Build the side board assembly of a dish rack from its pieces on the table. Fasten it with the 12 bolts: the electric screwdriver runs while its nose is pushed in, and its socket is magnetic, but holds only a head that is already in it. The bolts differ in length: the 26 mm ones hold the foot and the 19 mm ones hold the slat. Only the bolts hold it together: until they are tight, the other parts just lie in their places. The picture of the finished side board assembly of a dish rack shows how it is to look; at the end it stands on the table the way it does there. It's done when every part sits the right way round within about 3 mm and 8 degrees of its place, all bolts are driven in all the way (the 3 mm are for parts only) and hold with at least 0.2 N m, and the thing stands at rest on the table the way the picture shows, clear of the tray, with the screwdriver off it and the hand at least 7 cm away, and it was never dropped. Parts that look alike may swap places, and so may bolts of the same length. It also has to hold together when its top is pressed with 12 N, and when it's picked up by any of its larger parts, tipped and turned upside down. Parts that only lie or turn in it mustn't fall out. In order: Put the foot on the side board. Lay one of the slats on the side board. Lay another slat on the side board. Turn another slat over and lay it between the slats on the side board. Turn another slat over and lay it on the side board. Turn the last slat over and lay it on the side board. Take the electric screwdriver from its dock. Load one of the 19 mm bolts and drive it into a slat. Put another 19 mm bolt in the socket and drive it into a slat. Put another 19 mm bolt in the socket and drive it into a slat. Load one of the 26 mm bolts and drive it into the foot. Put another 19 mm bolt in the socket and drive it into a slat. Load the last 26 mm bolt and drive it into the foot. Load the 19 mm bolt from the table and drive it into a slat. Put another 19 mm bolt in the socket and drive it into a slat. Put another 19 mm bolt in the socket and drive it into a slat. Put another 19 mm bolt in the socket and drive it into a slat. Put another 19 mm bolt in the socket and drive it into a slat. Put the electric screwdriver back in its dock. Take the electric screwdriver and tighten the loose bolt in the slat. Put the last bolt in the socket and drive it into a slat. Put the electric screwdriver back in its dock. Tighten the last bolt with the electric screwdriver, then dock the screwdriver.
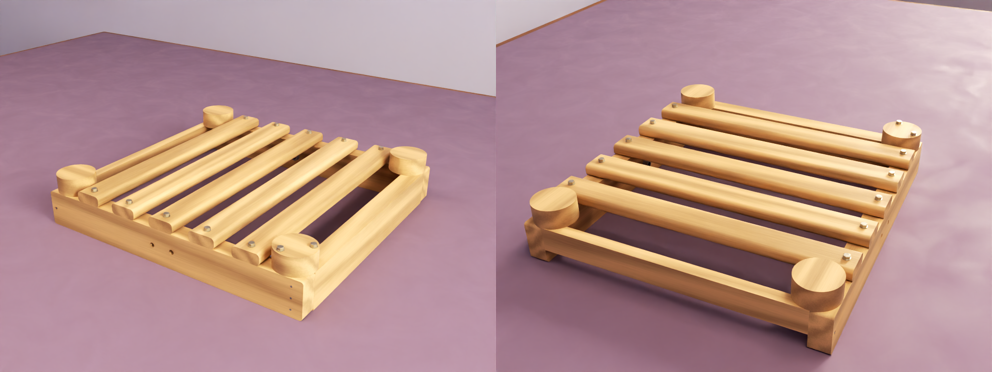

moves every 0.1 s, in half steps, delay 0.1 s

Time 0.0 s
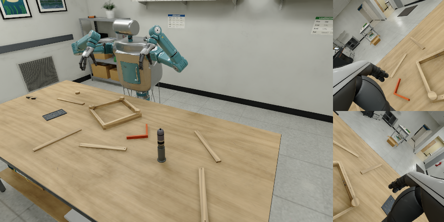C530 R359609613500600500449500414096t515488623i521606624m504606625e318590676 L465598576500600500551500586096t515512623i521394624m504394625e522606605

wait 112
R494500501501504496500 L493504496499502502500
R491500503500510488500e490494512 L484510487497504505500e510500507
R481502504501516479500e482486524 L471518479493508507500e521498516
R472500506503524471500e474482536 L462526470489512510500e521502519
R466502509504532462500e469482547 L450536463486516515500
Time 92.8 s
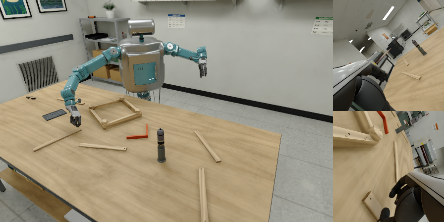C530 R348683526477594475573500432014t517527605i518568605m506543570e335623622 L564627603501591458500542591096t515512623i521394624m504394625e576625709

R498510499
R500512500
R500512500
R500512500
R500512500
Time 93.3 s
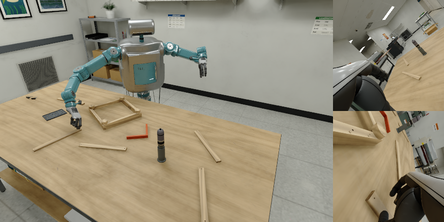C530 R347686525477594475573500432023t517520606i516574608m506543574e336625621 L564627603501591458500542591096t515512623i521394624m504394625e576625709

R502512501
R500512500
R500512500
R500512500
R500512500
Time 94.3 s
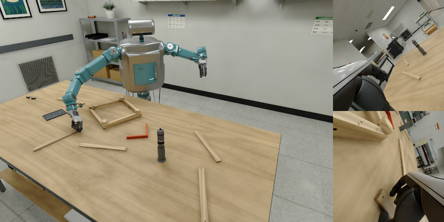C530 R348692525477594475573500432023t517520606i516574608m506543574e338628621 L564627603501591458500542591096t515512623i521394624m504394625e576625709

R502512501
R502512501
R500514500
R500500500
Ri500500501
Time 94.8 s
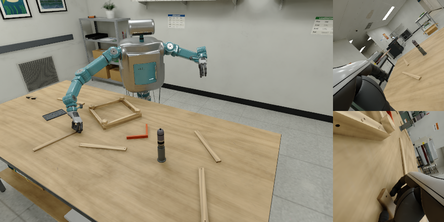C530 R348693525477594474573499432023t517520606i517573607m506543574e339629621 L564627603501591458500542591096t515512623i521394624m504394625e576625709

hold
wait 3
Rt500501500
R499502502t500503500i500498500m500500499
Rt500505499i501495499m500500497
Rt500507498i501492498
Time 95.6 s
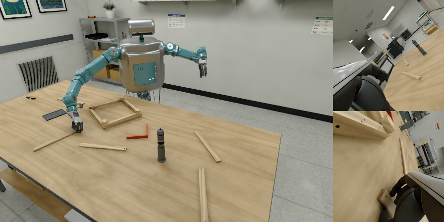C530 R348693526477594475573499432021t517522606i517573607m506543574e339629621 L564627603501591458500542591096t515512623i521394624m504394625e576625709

Rt500507498i501493498m500500497
Rt501506499i501495499m500500497
Rt501505499i501495499m500500497
Rt501506499m500500497
Rt501507498i501494498m500500497
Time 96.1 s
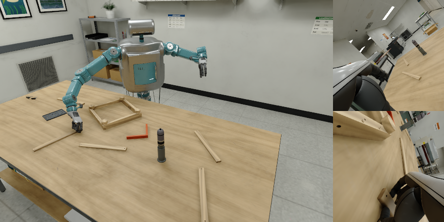C530 R347693526477594475573500432013t517527605i518567607m506543569e339629621 L564627603501591458500542591096t515512623i521394624m504394625e576625709

Ri501493498m500500497
Rm500500497
Rm500500497
Rm500501498
hold
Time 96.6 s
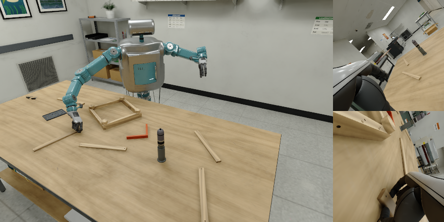C530 R347693526477594475573500432013t517527606i518567607m506544564e339629621 L564627603501591458500542591096t515512623i521394624m504394625e576625709

Rm500501499
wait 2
R502500501502504501500
R505500508502510501500
R509500515500520500500
R514502523500530500500
R519502526500534500500
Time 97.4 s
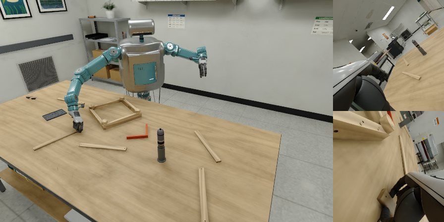C530 R348693527475594477568500427014t517527606i518567607m506545563e336627622 L564627603501591458500542591096t515512623i521394624m504394625e576625709

R520502528500536500500
R520502528500538500500
R519502526500540500500
R519502526500540500500
R519502526500538500500
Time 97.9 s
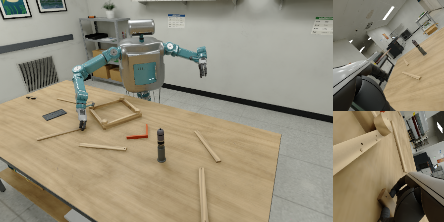C530 R353693535468594486541500409014t517527606i518567607m506545563e332625627 L564627603501591458500542591096t515512623i521394624m504394625e576625709

R519502526500538500500
R517502525501538498500t501507498
R515502524501538498500
R514500523500534500500
R511500519500526500500t501504499i501496499
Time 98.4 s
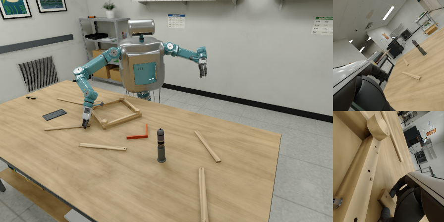C530 R358693542466594497507500400014t517527606i518567607m506545563e334629627 L564627603501591458500542591096t515512623i521394624m504394625e576625709

R506500509500514500500t500501500i500499500
R502498504t500499500i500501500
R502492501t500498500i500502500
R500476500502500501500t500497500i500502499
R500454500t500497500i500503500
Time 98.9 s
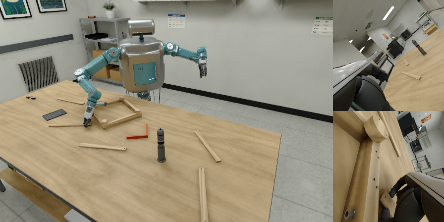C530 R359692545466594501495499400015t516526606i518568608m506545563e335630627 L564627603501591458500542591096t515512623i521394624m504394625e576625709

R499446502t500492501i499507500m500499505
R499452502t499493500m500499506
R500466500m500500506
R500484500t500498500i499502500m500500506
Rm500500505
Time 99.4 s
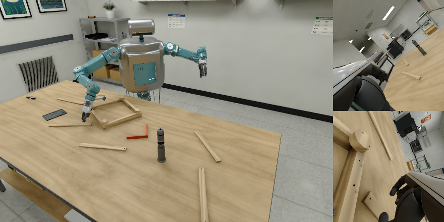C530 R359681545466594502495500400027t516518606i517576607m506544568e333626626 L564627603501591458500542591096t515512623i521394624m504394625e576625709

Rm500500504
hold
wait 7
R497500501
R487498501501500496500
R473494501499500490500i500501500
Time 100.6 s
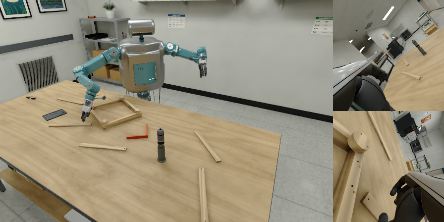C530 R359680545466594502495500400028t516517607i516577607m506544574e332625626 L564627603501591458500542591096t515512623i521394624m504394625e576625709

R454492501498500484500
R438490503499500480500
R423488505500500474500
R417490503500500471500
R420498502497500472500
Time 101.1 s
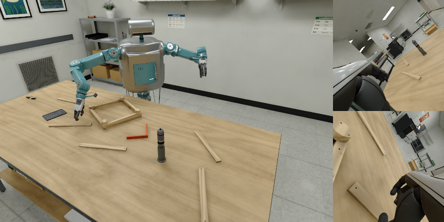C530 R346679546480598501496501400029t516517607i516577607m506544574e325613633 L564627603501591458500542591096t515512623i521394624m504394625e576625709

R430510502498500477500
R448524502499502483500
R468536501499502487500
R486542500
R496540499
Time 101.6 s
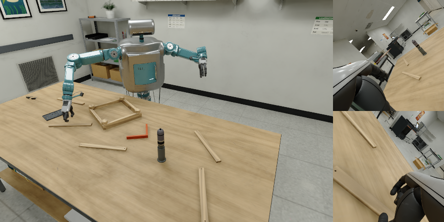C530 R331682546499600500495500400029t516517607i516577607m506544574e322606636 L564627603501591458500542591096t515512623i521394624m504394625e576625709

R498528499
R498516499
R500508500
hold
hold
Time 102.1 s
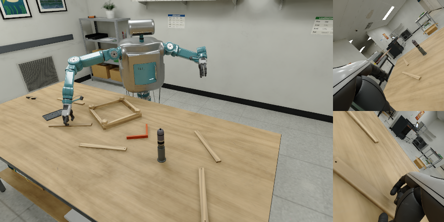C530 R330689546500600500495500400029t516517607i516577607m506544574e323611635 L564627603501591458500542591096t515512623i521394624m504394625e576625709

hold
hold
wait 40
R499500497500498500500t500502500i500499500
R500502493500494500500t500504499i500497499m500500499
R499504490500490500500t500507499i500494499m500500497
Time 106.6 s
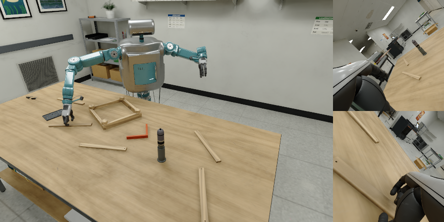C530 R330689545500600500496500400027t516518607i516577607m506544574e323611635 L564627603501591458500542591096t515512623i521394624m504394625e576625709

R501506491500490500500i501495499
R501508496t501507499i501494499m500500497
R498510499i501495499m500500497
R498512499t500496501i499503502m500500504
R500514500
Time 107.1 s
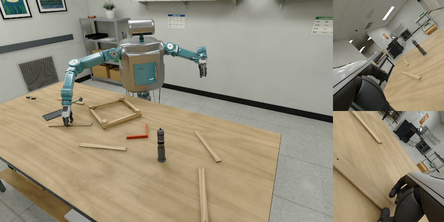C530 R330691544500600500501500400014t517527605i517569606m506544570e324614634 L564627603501591458500542591096t515512623i521394624m504394625e576625709

R503512499t499494501i499504501m500500504
R500512500t500497500
R500512500t500499500
R499512502
R500500500
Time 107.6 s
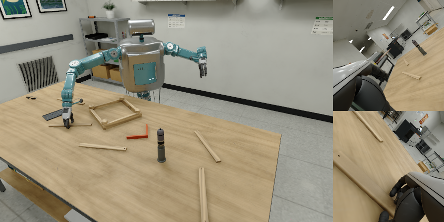C530 R331694544500600499501499400023t516520606i517573607m506544574e325617634 L564627603501591458500542591096t515512623i521394624m504394625e576625709

hold
Ri500500501
Ri500501501
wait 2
R499502502t500501500
Rt500503499i500498499m500500499
Rt501506499i501495499m500500497
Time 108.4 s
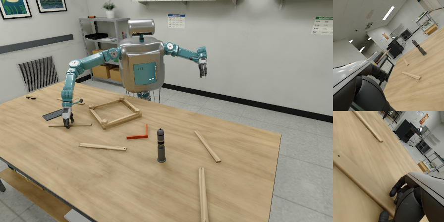C530 R331693544500600500501500400023t516521607i517573607m506544574e325616634 L564627603501591458500542591096t515512623i521394624m504394625e576625709

Rt501507498i501492498
Rt501507498i501493498m500500497
Rt500506499i500495499m500500497
Ri500496499m500500497
Rt501505499i501495499m500500497
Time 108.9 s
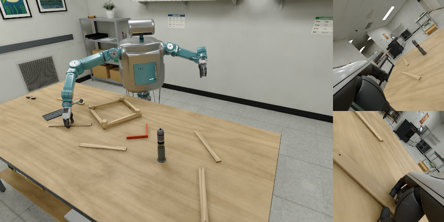C530 R330694544500600500501500400013t517527605i517567606m506544570e325616634 L564627603501591458500542591096t515512623i521394624m504394625e576625709

Rt501506498i501494498m500500497
Rt501507498i501493498m500500497
Rm500500497
Rm500500497
Ri501493498m500501498
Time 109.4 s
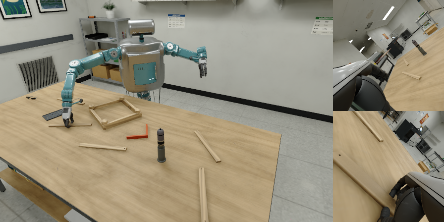C530 R330694544500600500501500400013t517528606i517567607m506544565e325616634 L564627603501591458500542591096t515512623i521394624m504394625e576625709

Rm500501498
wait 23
Rt500507498
hold
hold
hold
hold
R500498500
R500492500
R498480499i501492497
R497466501
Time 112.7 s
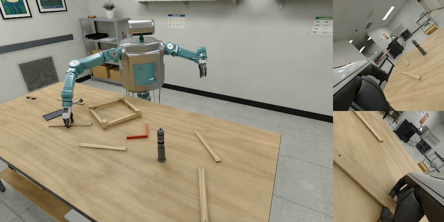C530 R331693544500600500501500400013t517528606i517567607m506545563e325616634 L564627603501591458500542591096t515512623i521394624m504394625e576625709

R499450502
R502436501500498500500
R503430502500490500500
R505430503500482500500
R504436505501472498500
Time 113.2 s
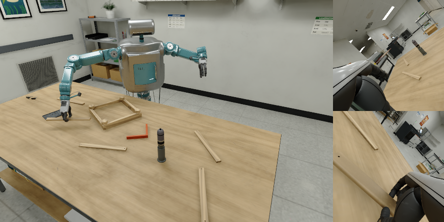C530 R331679544500600499504499400013t517528606i517567607m506545562e323606636 L564627603501591458500542591096t515512623i521394624m504394625e576625709

R506442506501462498500
R507448507500454500500
R509452508500450500500
R509454508500450500500
R511454509500450500500
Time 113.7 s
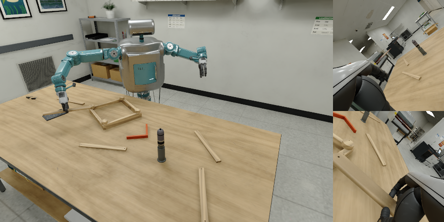C530 R332664546500600500538500408013t517528606i517567607m506545562e322599637 L564627603501591458500542591096t515512623i521394624m504394625e576625709

R513456513500448500500
R513458516502448501500
R516460520502450501500
R519462522502452501500
R521468523500450500500
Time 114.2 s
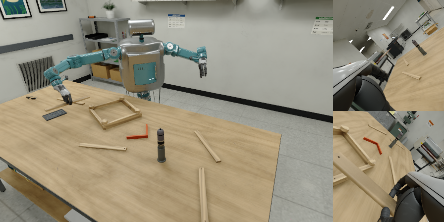C530 R336652550500600499576500435013t517528606i517567607m506545562e324606633 L564627603501591458500542591096t515512623i521394624m504394625e576625709

R524474525502450501500
R527478528502450501500
R528480530502450501500
R530488531502450501500
R531496532502450501500
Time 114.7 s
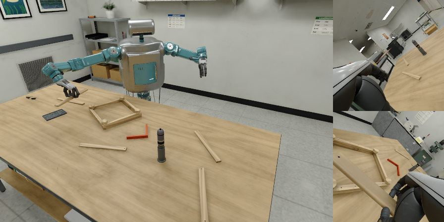C530 R342645557500600499597500476013t517528606i517567607m506545562e328610627 L564627603501591458500542591096t515512623i521394624m504394625e576625709

R534502532501450498500
R533504534501452498500
R533510534502452501500
R534514532502450501500
R534516532500450500500e505502492
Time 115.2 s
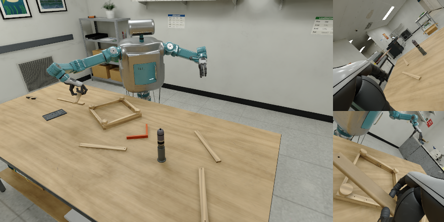C530 R351646565500600499598500521013t517528606i517566607m506545562e330613624 L564627603501591458500542591096t515512623i521394624m504394625e576625709

R534516532500450500500
R532518535500450500500e503500495
R531522532503450499500e503498495
R530522531503452499500
R528522530500452500500e504502493
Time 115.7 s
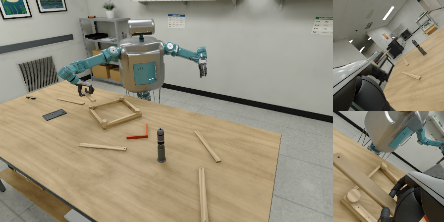C530 R359651574500600499578501563013t517528606i517566607m506545562e331613623 L564627603501591458500542591096t515512623i521394624m504394625e576625709

R528522530500450500500e503498495
R529520533500450500500
R530522531501450498500e505496492
R530524531501450498500
R530524531500452500500e508494491
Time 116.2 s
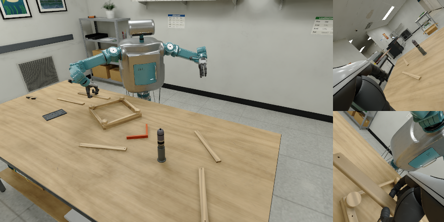C530 R367657582500600499541501591013t517528606i517566607m506545562e332613621 L564627603501591458500542591096t515512623i521394624m504394625e576625709

R531526532500452500500
R531522530500450500500e510496488
R531522530502450501500
R531518530500450500500e514498483
R533518534501450498500
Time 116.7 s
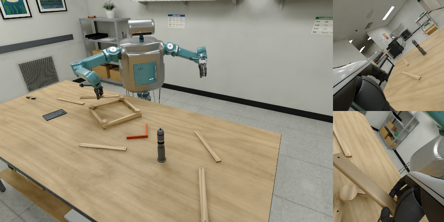C530 R375663590500600499496501600013t517528606i517566607m506545562e335613618 L564627603501591458500542591096t515512623i521394624m504394625e576625709

R531516532501452498500e515498484
R530516534500452500500
R526520529500458500500e517498485
R522528524500466500500
R516530515500476500500e514498485
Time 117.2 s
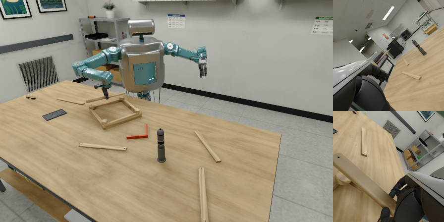C530 R383668599500600499454501589013t517528606i517566607m506545562e339613614 L564627603501591458500542591096t515512623i521394624m504394625e576625709

R509532508502484501500
R503526502
R500520500501498498500
R500510500t501506498
R500504500
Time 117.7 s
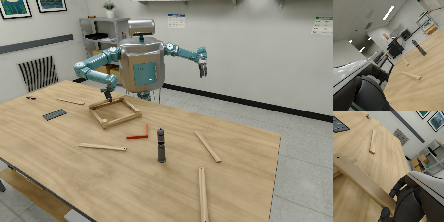C530 R386675601500600500443500582013t517528606i517566607m506545562e342614612 L564627603501591458500542591096t515512623i521394624m504394625e576625709

hold
hold
hold
Rt500507498
hold
hold
